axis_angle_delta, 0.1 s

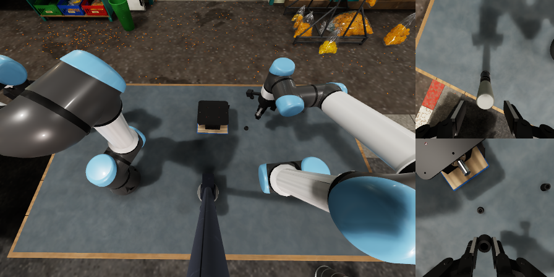R 360 -255 162, 0 -1 -100, 82 -57 0, 23. L 334 713 254, 1 0 -100, -88 -47 -1, 63. Camera -99 0 842, 43 0 -90, 1 -100 0

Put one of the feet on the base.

right position: -0.9 5.2 0.2; rotation: 0.99 -0.10 0.06 0.9; gripper: 0.1
left position: 0.0 0.0 0.0; rotation: -0.62 -0.78 -0.08 0.1
